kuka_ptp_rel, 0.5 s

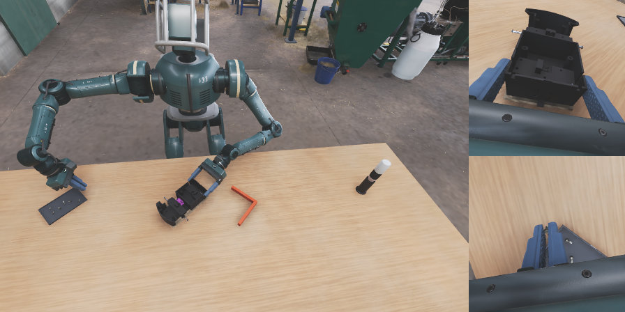R joints 105 78 -115 84 -66 79 -88, 427 -454 67, 0 33 -94, 100 -1 0, 6. L joints 27 38 -54 117 -153 28 18, 467 6 47, 60 -73 -31, -77 -63 0, 93. Torso joints 283. Base. Camera 1002 27 863, -64 15 -75, 15 99 6

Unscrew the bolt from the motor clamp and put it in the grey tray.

R: PTP_REL {A1 -6.60, A2 -1.32, A3 0.53, A4 -15.48, A5 6.13, A6 1.01, A7 -15.09}
R: GRIP(0.0)
L: PTP_REL {A1 -0.02, A2 0.02, A3 0.02, A4 0.05, A5 -0.02, A6 0.02, A7 0.02}
L: GRIP(83.6)
